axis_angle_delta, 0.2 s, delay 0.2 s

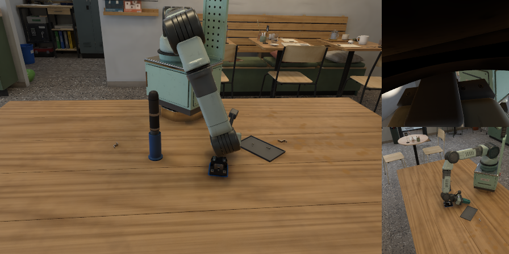R 90 293 20, -79 -44 -42, 49 -87 0, 6. Camera 868 742 508, -70 -56 -45, -63 77 3

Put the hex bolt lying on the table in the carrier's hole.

position: 3.2 1.4 3.6; rotation: 0.49 -0.87 0.03 15.3; gripper: 0.0
